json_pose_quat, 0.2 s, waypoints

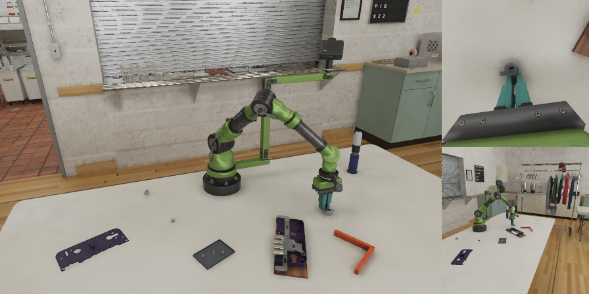R 301 322 20, 0 0 -100, -2 -100 0, 9. Camera 1160 -344 725, -88 26 -40, 29 96 -2
{"arm": {"position": [0.301, 0.322, 0.020], "rotation": [0.001, -1.000, 0.008, 0.000], "gripper": 0.009}}

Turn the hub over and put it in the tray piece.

{"arm": {"position": [0.301, 0.322, 0.050], "gripper": 0.000}}
